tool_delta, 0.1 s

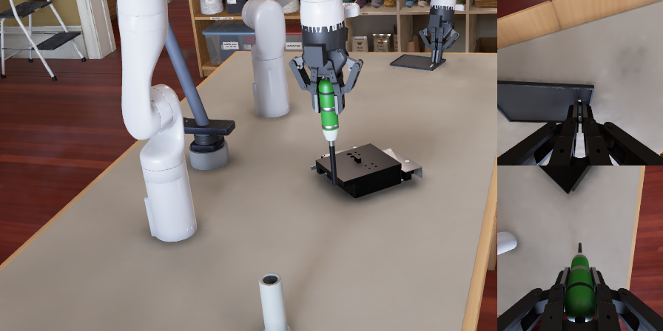R 84 526 1296, 0 100 0, 90 0 -43, 31. L 497 821 2302, -19 94 -29, 83 0 -56, 4. Camera 851, -5 44 90, 99 12 0

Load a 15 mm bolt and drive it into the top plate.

R500500499500500500470 L501501501500500500496
